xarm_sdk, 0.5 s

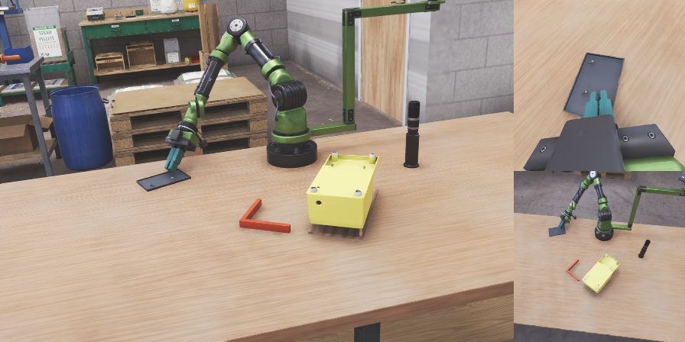R -14 -403 29, 51 -51 -69, -71 -71 0, 6. Camera 1510 -410 604, -91 17 -38, 21 97 -7
arm.set_servo_cartesian([-13.6, -403.4, 29.3, 179.8, -46.3, -44.8])
arm.set_gripper_position(54)

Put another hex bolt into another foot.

arm.set_servo_cartesian([18.9, -388.8, 111.9, 183.9, -39.1, -49.9])
arm.set_gripper_position(0)
